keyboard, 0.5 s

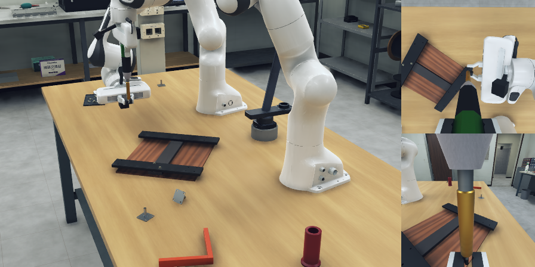R -273 630 1810, 37 13 -92, -93 0 -37, 8. L -268 445 1801, -2 100 0, -38 -1 92, 30. Camera 789, 0 39 92, 100 1 0

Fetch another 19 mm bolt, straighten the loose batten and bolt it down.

R> a4 r2 w10 z8 L> a1 r5 w1 x29
